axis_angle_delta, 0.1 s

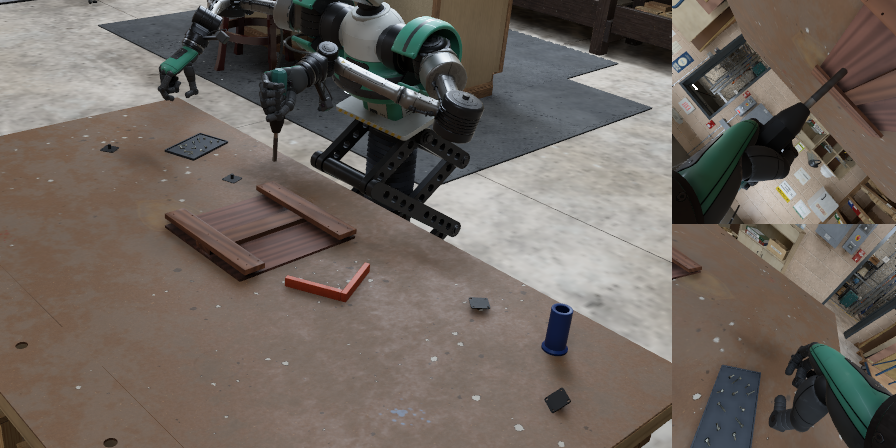R 538 -234 883, 2 8 -100, 100 -2 2, 19, tips 17 22 107, 17 70 108, 6 43 75, -10 40 66, -21 39 59. L 601 247 1019, 69 71 -13, -68 70 24, 0, tips 37 -65 102, 19 -34 73, 5 -33 72, -9 -29 70, -20 -28 68. Base. Camera 1719 1680 1714, -60 -65 -47, -75 65 5

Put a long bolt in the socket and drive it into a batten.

right position: -1.5 -0.1 -2.0; rotation: 0.31 0.03 -0.95 6.8; gripper: 0.7; thumb: 0.1 0.7 0.0; index: 0.2 -1.1 0.0; middle: 0.0 0.0 0.0; ring: 0.0 0.0 0.0; little: 0.0 0.0 -0.1
left position: 0.0 0.0 0.1; rotation: -0.74 0.67 0.03 0.4; thumb: -0.2 -1.0 -0.6; index: 0.2 -0.8 -2.0; middle: -0.1 -0.9 -1.8; ring: -0.2 -1.3 -2.3; little: -0.2 -1.1 -2.3
base: 0.0 0.0 0.0
